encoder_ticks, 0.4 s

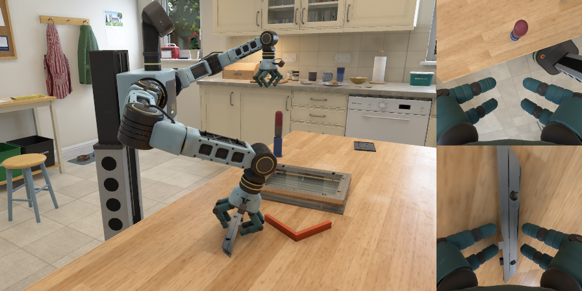R joints 69 83 -88 97 -87 89 24, 349 -444 6, -31 6 -95, -93 16 32, 33, tips 19 -24 110, 19 25 109, -19 25 110, -19 -25 109. L joints 110 51 -86 77 98 -112 68, 513 324 302, 0 0 -100, -76 -64 0, 35, tips 19 26 110, 19 -25 110, -19 -25 110, -19 25 110. Torso joints 607. Base. Camera 345 -1257 485, -4 96 -28, 100 4 -1
2832,2988,1051,3150,1056,3056,2318,33,19,-24,110,19,25,109,-19,25,110,-19,-25,109,3302,2632,1074,2928,3168,773,2823,35,19,26,110,19,-25,110,-19,-25,110,-19,25,110,607,0,0,2048

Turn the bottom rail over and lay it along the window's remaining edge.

2819,2989,1045,3150,1053,3035,2316,34,19,-25,110,19,24,109,-19,24,109,-19,-25,109,3302,2631,1074,2927,3168,772,2823,35,19,25,110,19,-26,110,-19,-25,110,-19,26,110,607,0,0,2048
